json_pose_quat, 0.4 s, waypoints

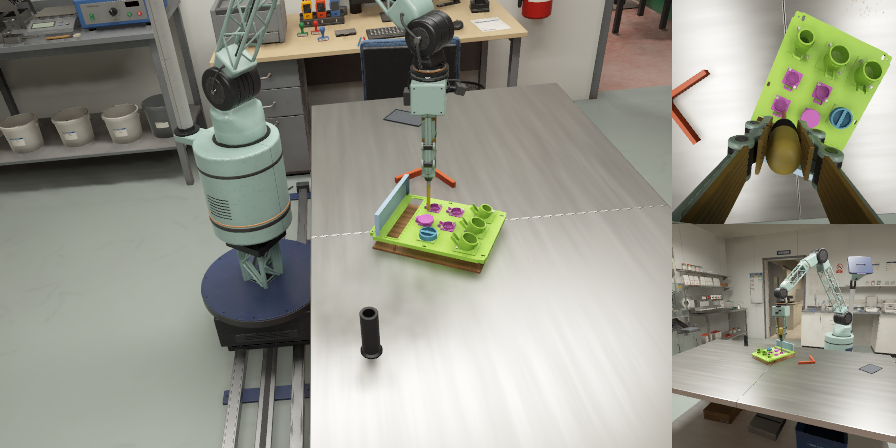R -40 -723 947, 1 0 -100, -93 -38 -1, 34. Base. Camera -1257 -1310 1708, 66 49 -57, 55 -83 -9
{"arm": {"position": [-0.040, -0.723, 0.947], "rotation": [0.004, -0.829, 0.559, -0.002], "gripper": 0.034}, "base": [0.000, 0.000, 0.000]}

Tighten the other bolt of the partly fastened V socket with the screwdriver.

{"arm": {"position": [-0.040, -0.724, 0.951], "rotation": [0.004, -0.834, 0.551, -0.002], "gripper": 0.025}}
